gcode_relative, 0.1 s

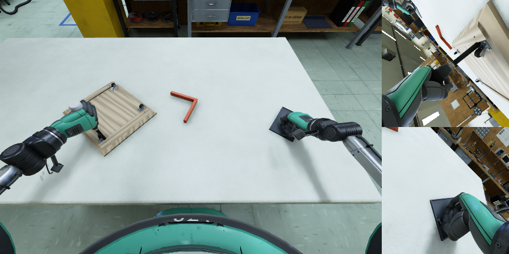R 457 -379 -3, 8 1 -100, 99 15 8, 0, tips 18 42 104, 19 53 106, 7 45 63, -10 43 56, -22 42 51. L 463 345 149, 96 27 -10, -25 96 16, 0, tips 35 -64 102, 20 -39 66, 6 -37 67, -10 -33 62, -22 -32 59. Base. Head 0 52. Camera 110 0 561, 54 0 -84, 0 -100 0

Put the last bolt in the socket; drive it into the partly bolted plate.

T1 G91 G1 X0.0 Y0.0 Z3.6
T2 G91 G1 X0.1 Y-0.1 Z6.1
